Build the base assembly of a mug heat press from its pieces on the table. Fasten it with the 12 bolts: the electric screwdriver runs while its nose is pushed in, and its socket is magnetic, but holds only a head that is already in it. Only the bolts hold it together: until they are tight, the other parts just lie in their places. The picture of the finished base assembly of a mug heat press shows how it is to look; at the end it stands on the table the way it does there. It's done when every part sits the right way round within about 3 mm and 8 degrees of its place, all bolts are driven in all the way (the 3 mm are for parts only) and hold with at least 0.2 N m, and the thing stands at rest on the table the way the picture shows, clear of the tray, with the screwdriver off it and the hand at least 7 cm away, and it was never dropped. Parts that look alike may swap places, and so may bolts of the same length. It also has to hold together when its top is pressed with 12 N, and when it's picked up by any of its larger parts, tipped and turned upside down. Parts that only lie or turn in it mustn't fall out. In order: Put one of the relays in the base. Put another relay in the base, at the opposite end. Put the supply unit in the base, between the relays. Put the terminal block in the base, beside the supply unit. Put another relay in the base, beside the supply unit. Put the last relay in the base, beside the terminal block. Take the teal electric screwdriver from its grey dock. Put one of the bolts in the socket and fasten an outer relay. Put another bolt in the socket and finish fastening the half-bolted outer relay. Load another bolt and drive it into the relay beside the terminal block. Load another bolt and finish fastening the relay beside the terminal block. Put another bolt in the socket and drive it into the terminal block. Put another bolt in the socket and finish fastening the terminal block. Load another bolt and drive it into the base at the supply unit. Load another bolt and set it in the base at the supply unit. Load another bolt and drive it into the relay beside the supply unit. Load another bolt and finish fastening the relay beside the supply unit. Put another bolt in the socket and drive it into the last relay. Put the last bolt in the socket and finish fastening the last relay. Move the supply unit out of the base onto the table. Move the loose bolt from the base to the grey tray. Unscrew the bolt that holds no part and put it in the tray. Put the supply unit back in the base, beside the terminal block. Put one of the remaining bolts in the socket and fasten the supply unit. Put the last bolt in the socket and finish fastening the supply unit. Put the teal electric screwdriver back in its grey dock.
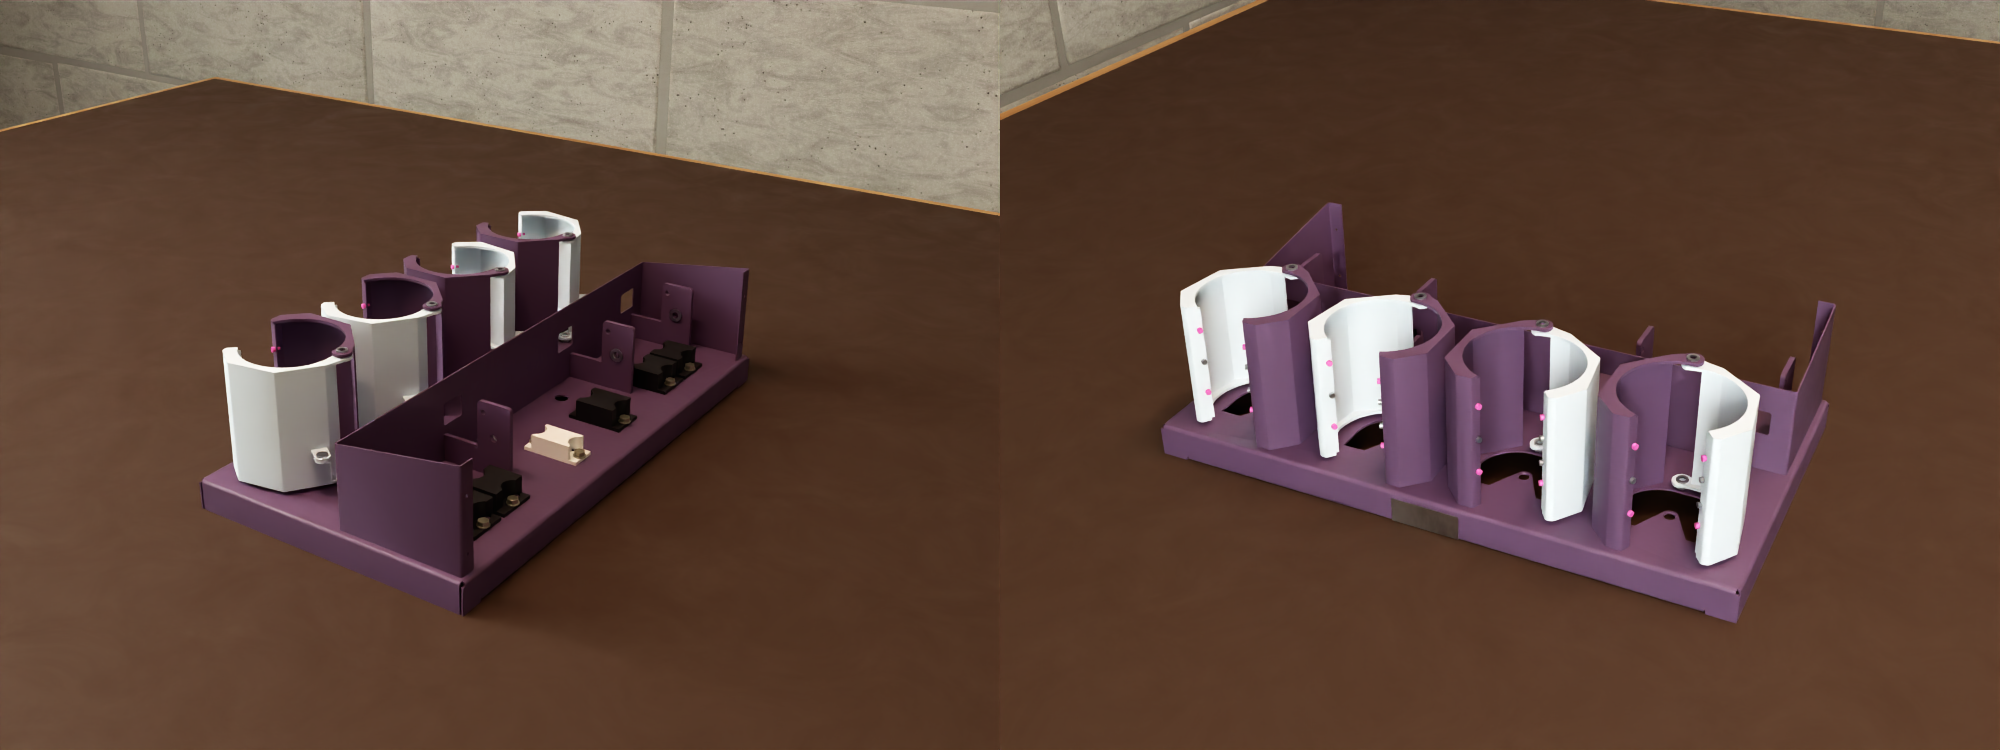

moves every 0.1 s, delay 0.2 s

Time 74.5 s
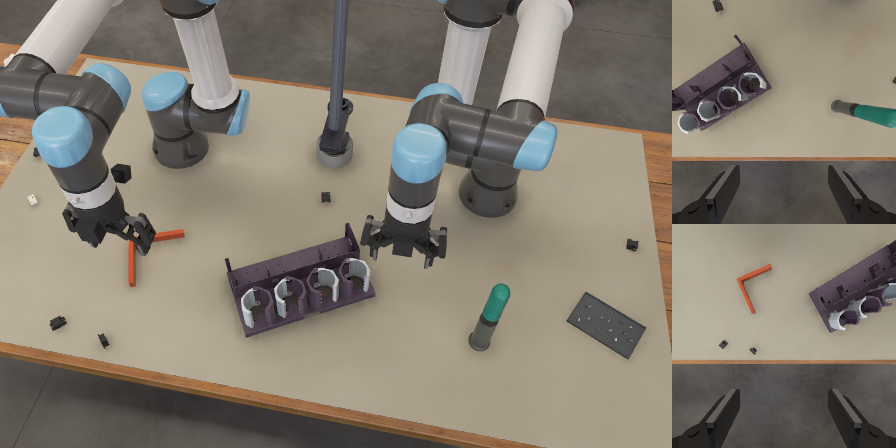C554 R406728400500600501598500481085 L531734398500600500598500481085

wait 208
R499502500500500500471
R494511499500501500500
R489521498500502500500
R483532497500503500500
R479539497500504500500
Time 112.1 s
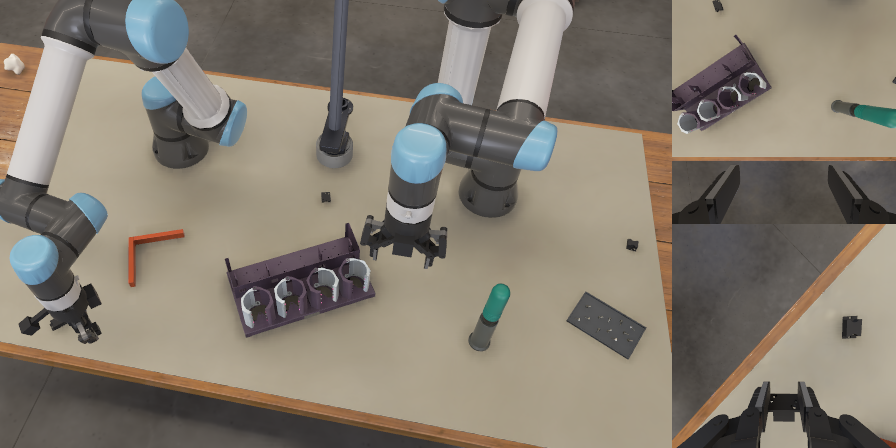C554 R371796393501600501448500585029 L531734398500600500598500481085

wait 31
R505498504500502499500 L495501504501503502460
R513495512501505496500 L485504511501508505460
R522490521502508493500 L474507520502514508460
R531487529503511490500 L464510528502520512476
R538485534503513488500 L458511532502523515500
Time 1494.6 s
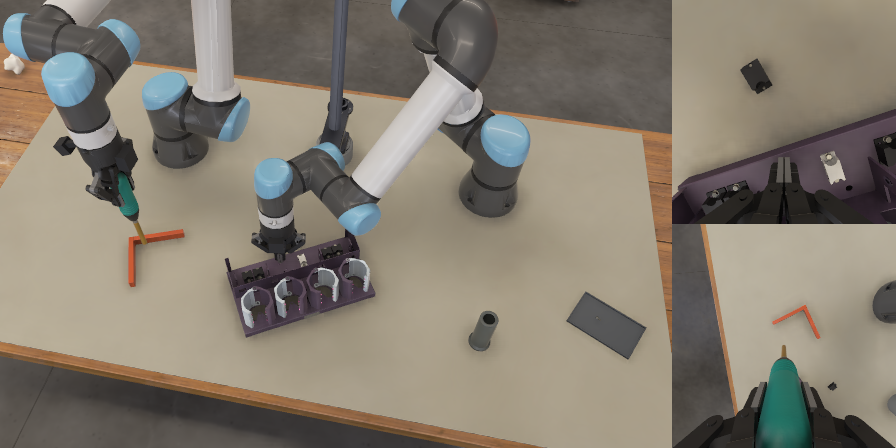C554 R398733435502600500527499596036 L469806446498600500600502500000

hold
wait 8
L503514502
L503512502
L502511502
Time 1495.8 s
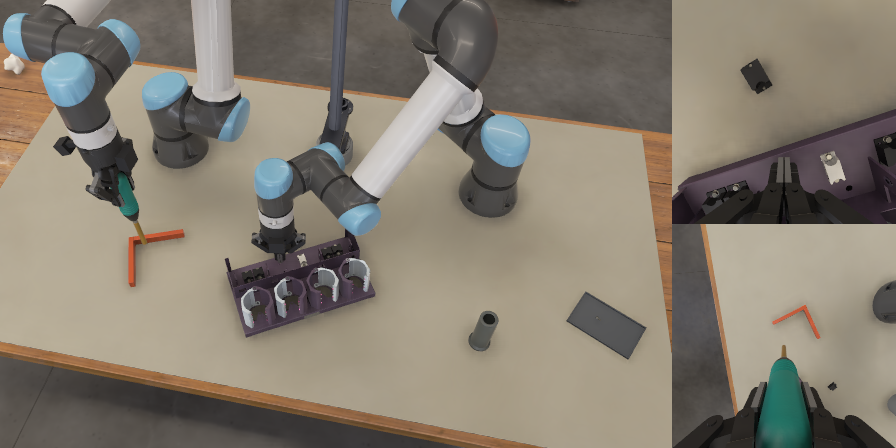C554 R398733435502600500527499596036 L469806446498600500600502500000

L502509502501500499500
L502507501
L501505501
L501503501500500499500
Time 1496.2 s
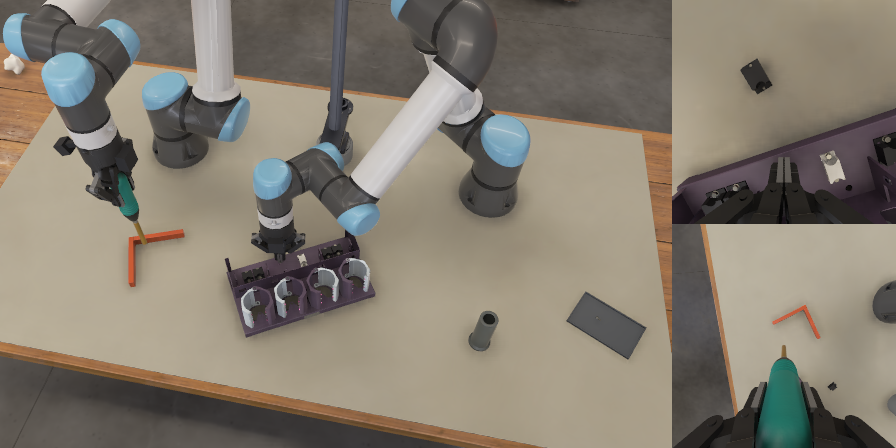C554 R398733435502600500527499596036 L469806446499600500600501500000

L501502501
L500500500
hold
L499499499
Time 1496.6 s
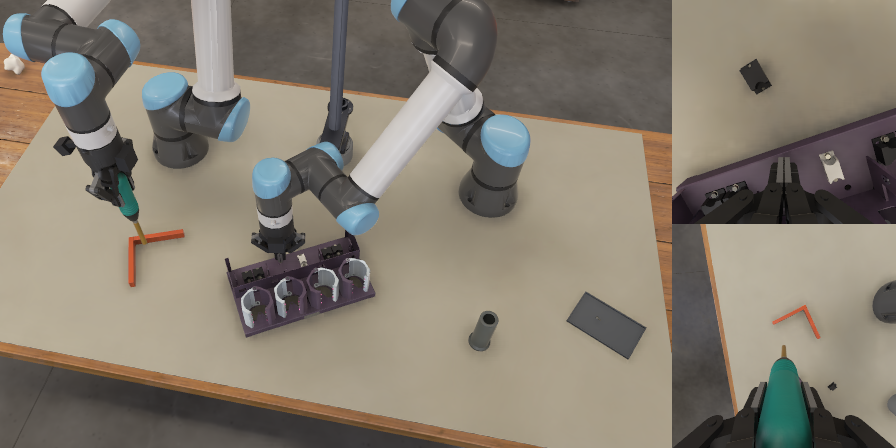C554 R398733435502600500527499596036 L469805446500600500600500500000

L499498500
hold
L500500500
hold
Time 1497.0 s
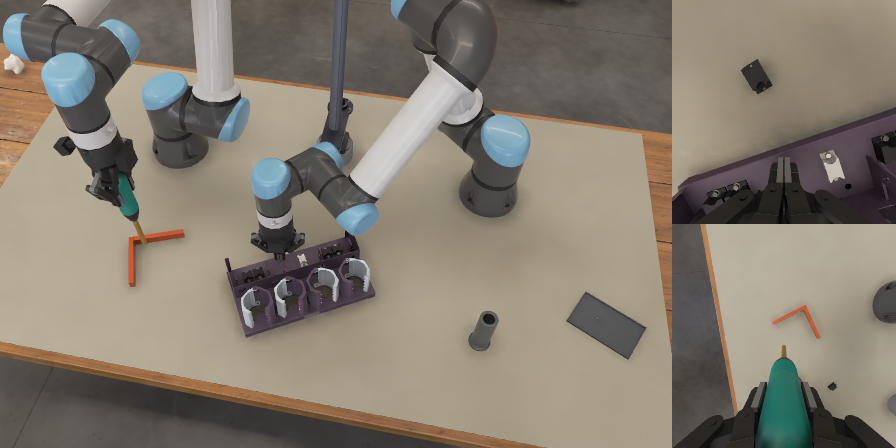C554 R398733435502600500527499596036 L469805446500600500600500500000

hold
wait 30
L500498500
L500497500500500500514
L500497500500500500506
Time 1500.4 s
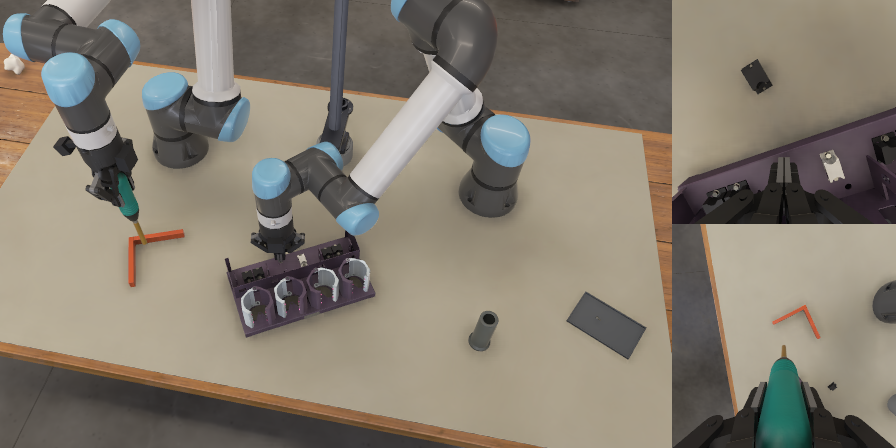C554 R398733435502600500527499596036 L469805446500600500600500500000

L500499499500502500500
L501500497500508500500
L501500495499516500500
L501500497499527500500
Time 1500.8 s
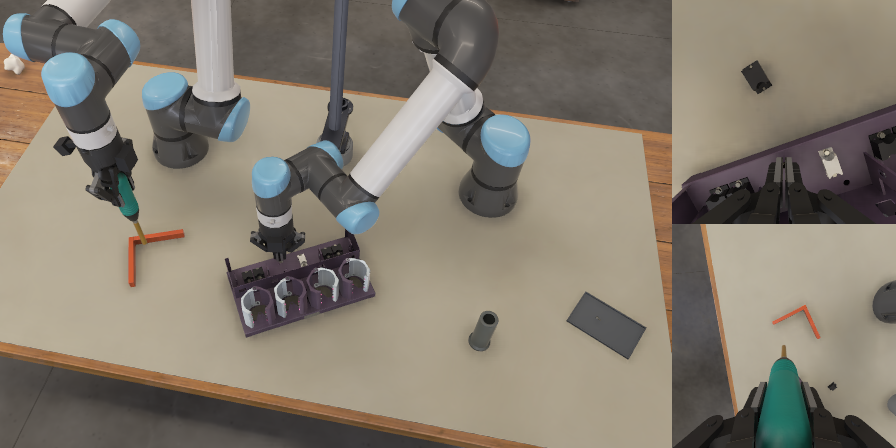C554 R398733435502600500527499596036 L469804446500600500600500498002

L500500499500537500500
L500500500500545500500
L500500500500548500500
L500500500500549500500
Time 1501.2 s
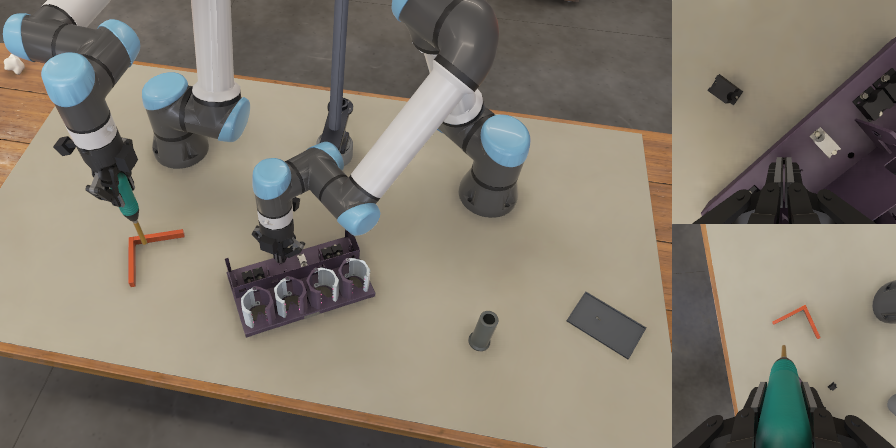C554 R398733435502600500527499596036 L469804445499600500589500454002

L500500500500549500500
L500500500500549500500
L500500500500550500500
L500500500500549500500
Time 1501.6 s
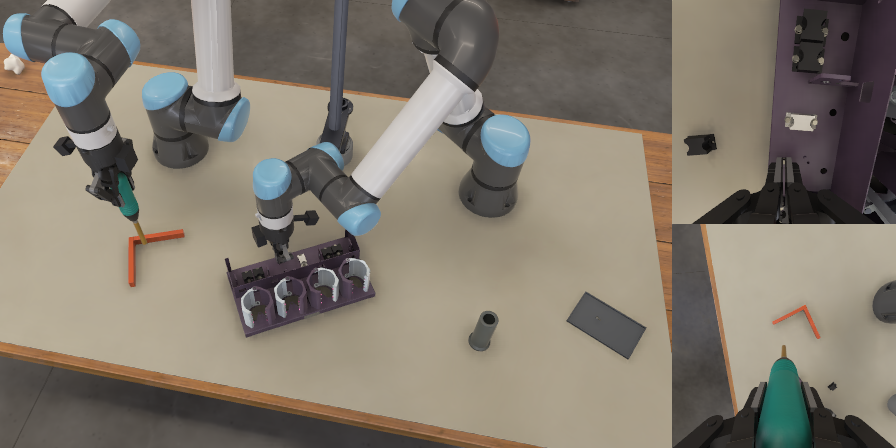C554 R398733435502600500527499596036 L469804445499600500533500406002

L500500500500550500500
L500500500500550500500
L500500500500549500500
L500500500500548500500
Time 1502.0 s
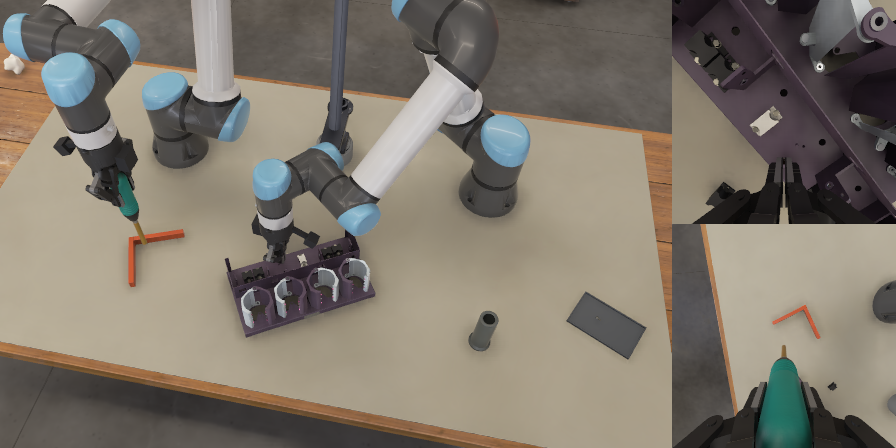C554 R398733435502600500527499596036 L469804445499600500460500408002

L500500500500549500500
L500500500500550500500
L500500500500550500500
L500500500500549500500
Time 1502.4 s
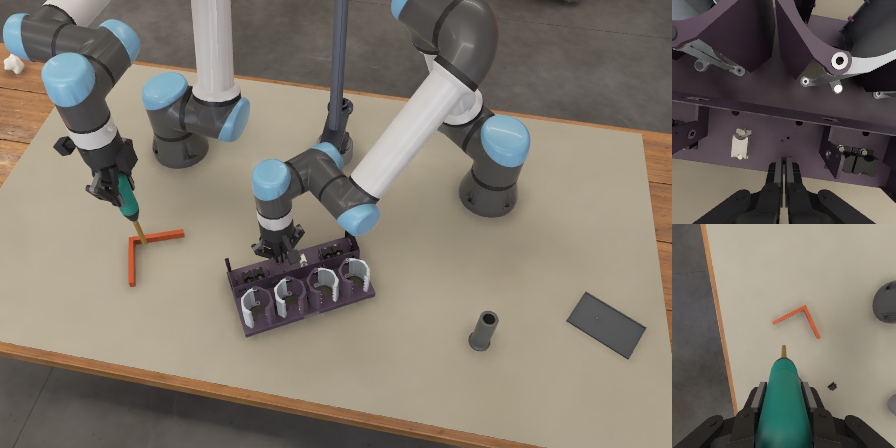C554 R398733435502600500527499596036 L469804445500600500409500460002

L500500500500548501500
L500500500500545501500
L500500500500539500500
L500500500500528500500
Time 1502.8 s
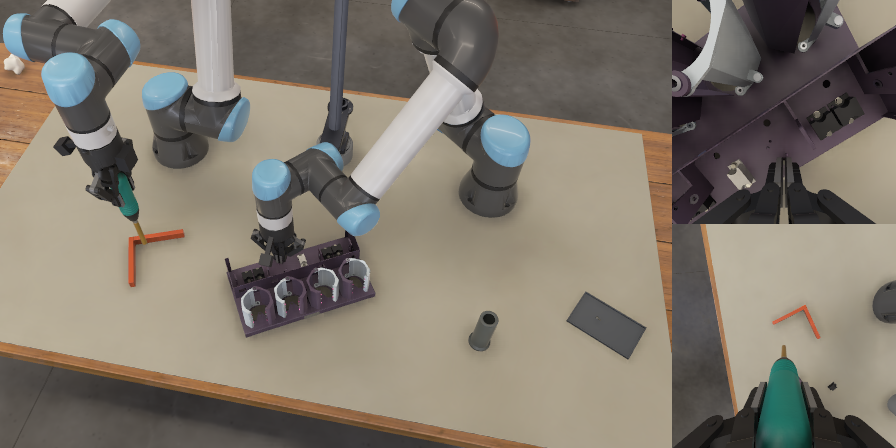C554 R398733435502600500527499596036 L469804445500600500405500532002

L500500500500517500500
L500500500500507500500
hold
hold
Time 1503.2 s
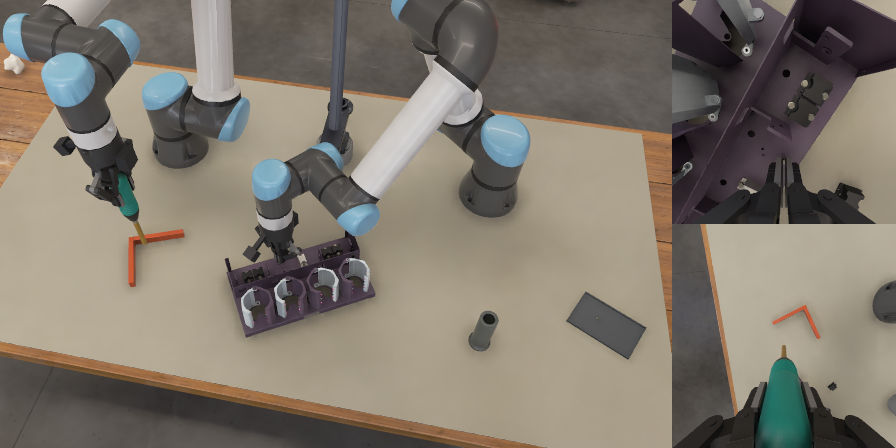C554 R398733435502600500527499596036 L469804445500600500423500564002

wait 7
L500501500499500500500
L500502500
L500502500
L500502500
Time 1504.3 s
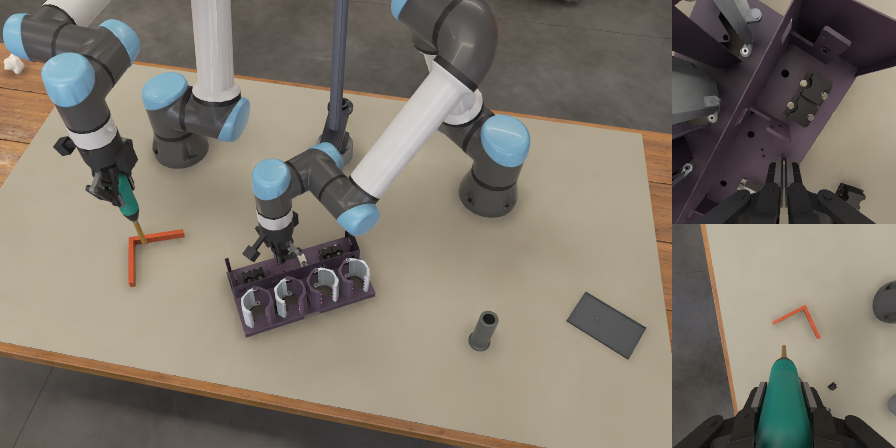C554 R398733435502600500527499596036 L469805445500600499423500564002

L500502500
hold
L500501500
L500502500
